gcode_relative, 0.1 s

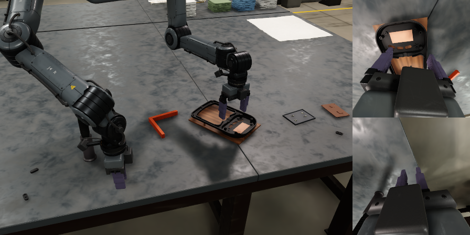R 535 -241 78, 1 5 -100, 88 -47 -2, 26. L 428 272 92, -1 0 -100, 0 -100 0, 94. Base. Camera 1192 -448 758, -71 43 -56, 52 86 0

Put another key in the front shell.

T1 G91 G1 X-3.6 Y-19.2 Z-1.0 A-0.2 B0.1 C-4.0 S26.0
